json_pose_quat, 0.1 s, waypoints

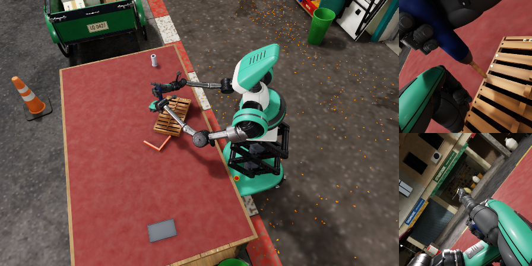R 686 19 227, 13 99 10, 99 -14 7, 0, tips 67 95 80, 22 46 81, 5 40 77, -11 36 70, -29 43 74. L 684 25 63, 0 0 -100, -79 61 0, 0, tips 21 -44 81, 17 -48 125, 7 -43 74, -10 -40 66, -22 -39 59. Base. Camera 129 1146 1579, 13 -55 -83, -98 -21 -2
{"right": {"position": [0.686, 0.019, 0.227], "rotation": [0.467, -0.491, -0.459, -0.574], "gripper": 0.000, "thumb": [0.067, 0.095, 0.080], "index": [0.022, 0.046, 0.081], "middle": [0.005, 0.040, 0.077], "ring": [-0.011, 0.036, 0.070], "little": [-0.029, 0.043, 0.074]}, "left": {"position": [0.684, 0.025, 0.063], "rotation": [0.001, 0.440, -0.898, 0.002], "gripper": 0.000, "thumb": [0.021, -0.044, 0.081], "index": [0.017, -0.048, 0.125], "middle": [0.007, -0.043, 0.074], "ring": [-0.010, -0.040, 0.066], "little": [-0.022, -0.039, 0.059]}, "base": [0.000, 0.000, 0.000]}

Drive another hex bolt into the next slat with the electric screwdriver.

{"right": {"position": [0.686, 0.018, 0.225], "rotation": [0.466, -0.493, -0.460, -0.573], "thumb": [0.065, 0.096, 0.080], "index": [0.022, 0.046, 0.078], "middle": [0.005, 0.041, 0.072], "ring": [-0.011, 0.038, 0.067], "little": [-0.029, 0.044, 0.074]}, "left": {"rotation": [0.004, 0.440, -0.898, -0.001], "thumb": [0.021, -0.044, 0.080], "index": [0.017, -0.049, 0.125], "little": [-0.022, -0.039, 0.060]}}
